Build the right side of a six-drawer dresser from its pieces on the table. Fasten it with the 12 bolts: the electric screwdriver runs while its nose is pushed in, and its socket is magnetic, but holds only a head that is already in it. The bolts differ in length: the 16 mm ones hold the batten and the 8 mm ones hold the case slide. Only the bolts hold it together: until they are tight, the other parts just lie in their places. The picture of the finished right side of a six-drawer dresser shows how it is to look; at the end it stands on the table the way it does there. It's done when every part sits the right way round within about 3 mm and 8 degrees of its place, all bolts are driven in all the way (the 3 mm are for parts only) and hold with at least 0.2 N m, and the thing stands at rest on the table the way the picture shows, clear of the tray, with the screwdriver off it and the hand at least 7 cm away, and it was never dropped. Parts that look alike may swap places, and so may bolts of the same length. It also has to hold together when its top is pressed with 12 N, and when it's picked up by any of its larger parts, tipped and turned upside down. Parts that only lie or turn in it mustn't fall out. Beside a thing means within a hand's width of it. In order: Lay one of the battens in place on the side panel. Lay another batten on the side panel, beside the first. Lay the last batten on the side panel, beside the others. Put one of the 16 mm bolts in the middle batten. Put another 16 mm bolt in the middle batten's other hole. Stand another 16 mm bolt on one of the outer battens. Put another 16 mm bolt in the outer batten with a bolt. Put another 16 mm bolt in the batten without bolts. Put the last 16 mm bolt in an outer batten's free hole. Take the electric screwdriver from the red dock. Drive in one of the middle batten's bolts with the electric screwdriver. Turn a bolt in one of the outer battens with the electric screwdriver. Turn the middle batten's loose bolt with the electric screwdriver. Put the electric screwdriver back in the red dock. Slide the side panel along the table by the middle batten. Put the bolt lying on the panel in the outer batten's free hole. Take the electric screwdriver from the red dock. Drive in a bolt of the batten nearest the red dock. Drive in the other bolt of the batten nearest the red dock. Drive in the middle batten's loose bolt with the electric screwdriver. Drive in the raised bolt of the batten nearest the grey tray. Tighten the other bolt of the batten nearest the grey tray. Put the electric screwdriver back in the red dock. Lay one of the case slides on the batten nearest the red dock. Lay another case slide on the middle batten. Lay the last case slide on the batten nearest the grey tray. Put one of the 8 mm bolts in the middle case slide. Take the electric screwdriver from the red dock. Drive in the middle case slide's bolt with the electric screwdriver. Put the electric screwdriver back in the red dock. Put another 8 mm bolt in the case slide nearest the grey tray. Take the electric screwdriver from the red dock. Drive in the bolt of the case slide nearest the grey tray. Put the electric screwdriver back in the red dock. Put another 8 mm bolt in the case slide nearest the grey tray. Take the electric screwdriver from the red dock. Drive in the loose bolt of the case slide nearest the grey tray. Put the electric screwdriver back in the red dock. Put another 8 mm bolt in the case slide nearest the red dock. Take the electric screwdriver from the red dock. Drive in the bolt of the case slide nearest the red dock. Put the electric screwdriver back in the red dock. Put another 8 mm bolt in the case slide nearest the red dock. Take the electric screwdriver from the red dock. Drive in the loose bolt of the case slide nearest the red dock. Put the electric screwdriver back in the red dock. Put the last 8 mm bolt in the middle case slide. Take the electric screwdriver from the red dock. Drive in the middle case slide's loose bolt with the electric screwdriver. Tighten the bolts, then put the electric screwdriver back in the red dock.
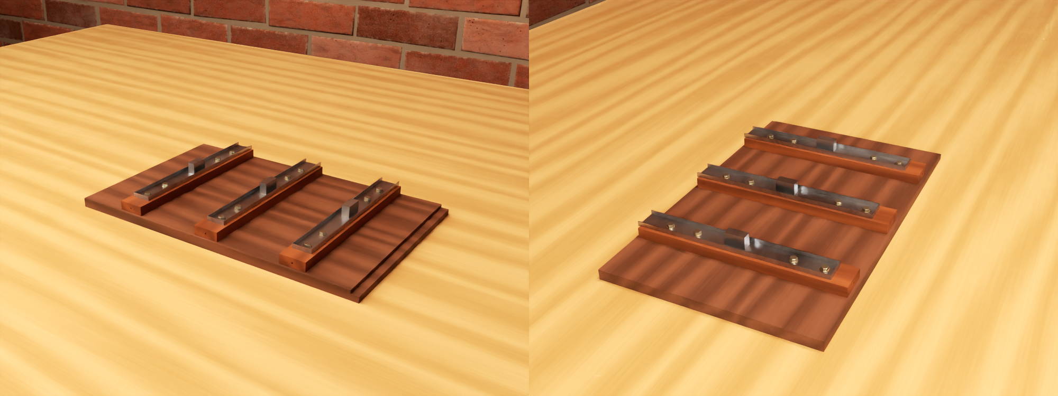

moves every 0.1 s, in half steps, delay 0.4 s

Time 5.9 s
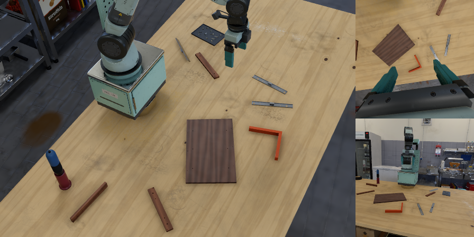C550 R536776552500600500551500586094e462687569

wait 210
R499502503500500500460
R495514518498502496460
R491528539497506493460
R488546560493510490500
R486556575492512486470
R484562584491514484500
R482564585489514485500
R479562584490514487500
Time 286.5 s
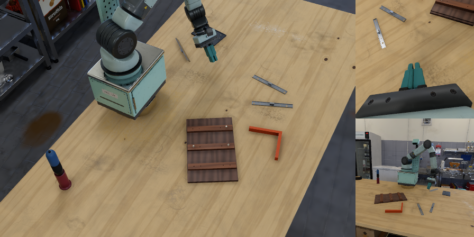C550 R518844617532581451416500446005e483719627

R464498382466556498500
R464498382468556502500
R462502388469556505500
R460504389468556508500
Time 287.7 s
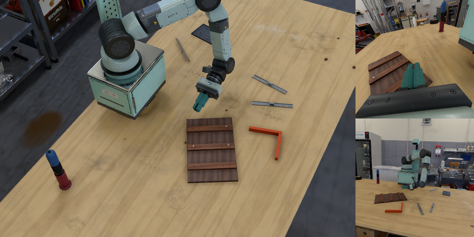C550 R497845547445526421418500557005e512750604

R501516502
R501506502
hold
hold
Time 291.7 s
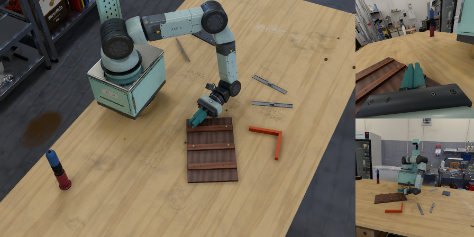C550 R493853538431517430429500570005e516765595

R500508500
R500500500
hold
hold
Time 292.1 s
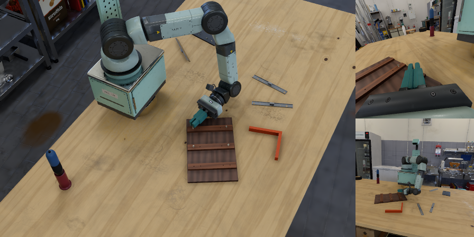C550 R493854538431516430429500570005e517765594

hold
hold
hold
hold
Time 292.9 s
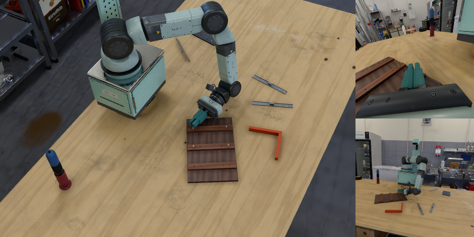C550 R493854538431517430429500570005e517765594

hold
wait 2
R499502498
hold
R497504499
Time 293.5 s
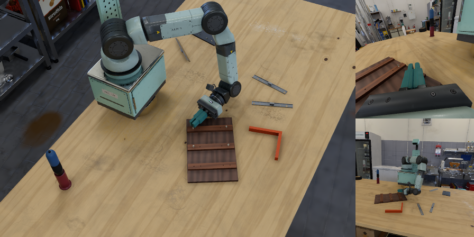C550 R493854538431516430429500570005e517766594

R498504501
R498502501
R499502503
R502502504
R503502501
R503504501
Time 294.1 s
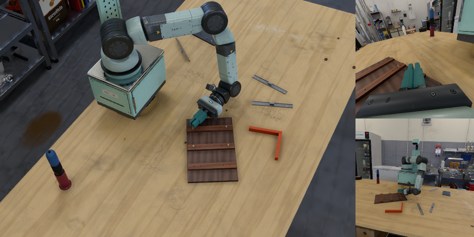C550 R493854538431516429429500570005e517766595

R502504499
R500506500
hold
R500502500500502500500
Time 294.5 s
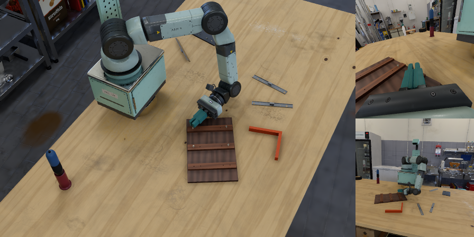C550 R493854538431516430429500570005e517766595

R500502500
R500504500
hold
R500502500
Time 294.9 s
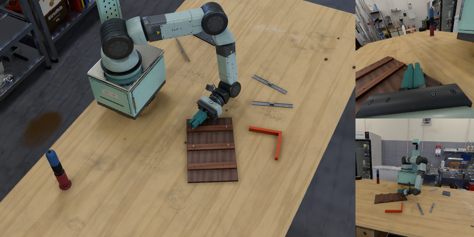C550 R493855538431517430429500570005e517766594

R500502500
R500504500
R500504500
hold
R500502500
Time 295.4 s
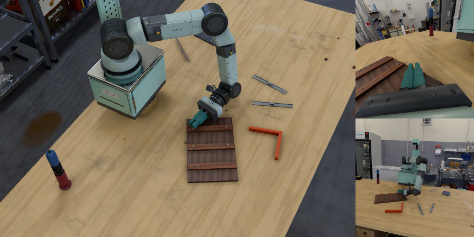C550 R493855538430517430429500571005e517767594

R500504500
hold
R500504500
R503504501
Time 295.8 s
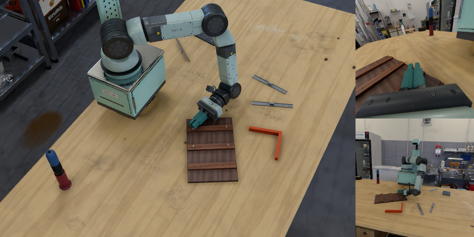C550 R493856538430517430429500571005e517768594

hold
hold
R501502502
hold
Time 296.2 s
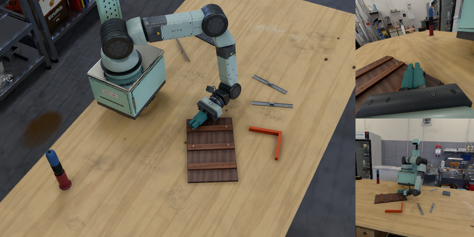C550 R493856538430516430429500571005e517768594

R500500500
hold
hold
hold
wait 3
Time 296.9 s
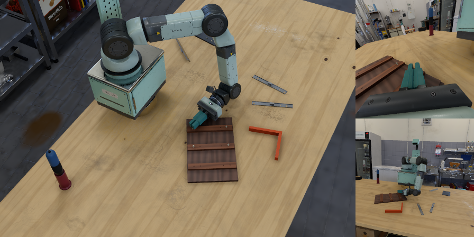C550 R493856538430517430429500571005e517768594

hold
hold
hold
hold
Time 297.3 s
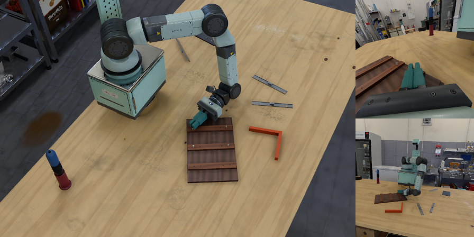C550 R493856538430517430429500571005e517768594

hold
hold
hold
hold
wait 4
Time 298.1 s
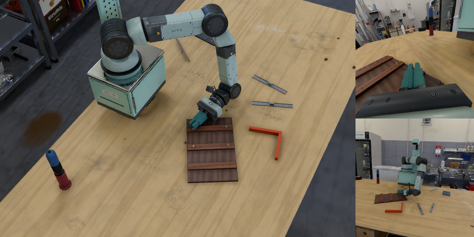C550 R493856538430517430429500571005e517768594

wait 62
R500500500500500500514
R500500500500500500509
hold
hold
hold
hold
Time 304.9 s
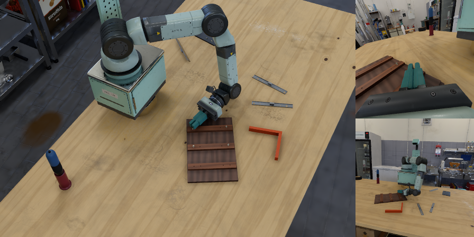C550 R493856538430517430429500571005e517768594

R500490500
R501472502
R506460517503492497494
R515460537510480493500
R525466564517468488500
R534468584524458485497
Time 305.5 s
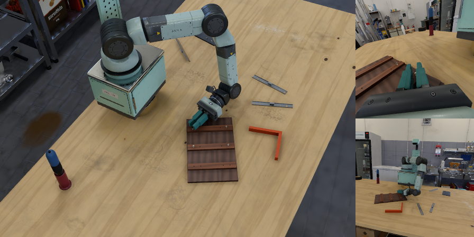C550 R493856538430517430429500571014e517767594

R539474599527450483500
R540480607531448486500
R539486610530448489500
R540488611532448492500
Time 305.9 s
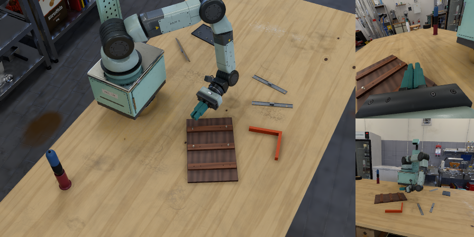C550 R495848545441524423421500561006e514754602

R539490614533446496500
R537494615534448498500
R534496618535448499500
R532498622535448504500
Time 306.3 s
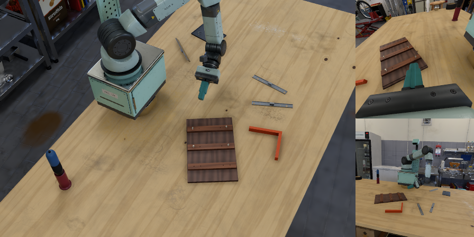C550 R504843566474546415404500529000e502736617

R530502623534446507500
R526506624533446509500
R522510624530448513500
R521512627530450517500
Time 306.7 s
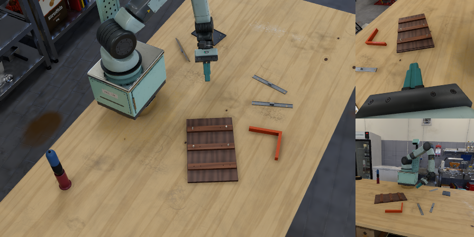C550 R511842590506566425400500491000e491724623

R518514626528450518500
R514516623527450521500
R511520625523448522500
R510522618522452523500
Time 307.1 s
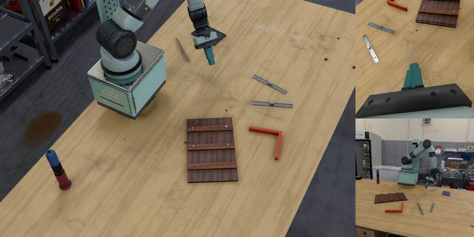C550 R517843616526582449411499455000e485718624

R507526622521452526500
R506528618517452527500
R501530614515454528500
R499532604512458525500
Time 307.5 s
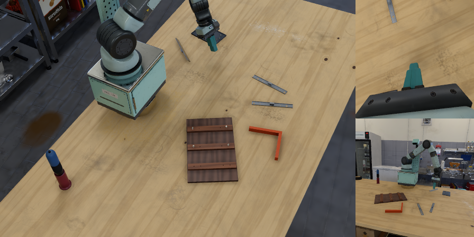C550 R520846641527593474433499426000e488719622

R498534587508464523500
R496534572506470519500
R497530547504480514500
R498528525503490507500
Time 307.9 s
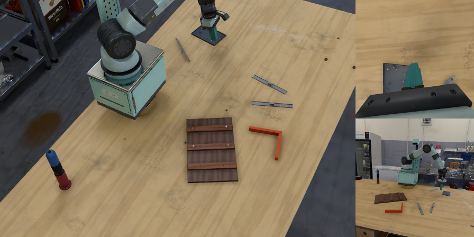C550 R521851666514599494462499408000e498731619

R498520510501496502500
R499510503
R501502502500500500500
hold
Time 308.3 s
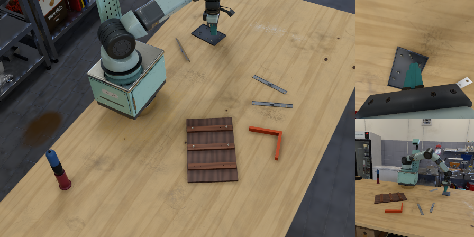C550 R521857681501600500482500402000e504747621

hold
R499500498
hold
hold
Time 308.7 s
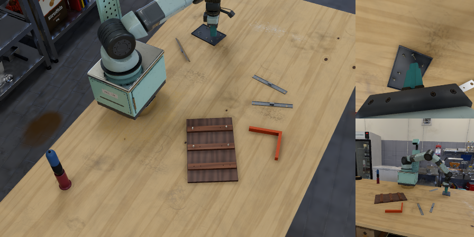C550 R521860682500600500484500401000e504750622

hold
hold
hold
hold
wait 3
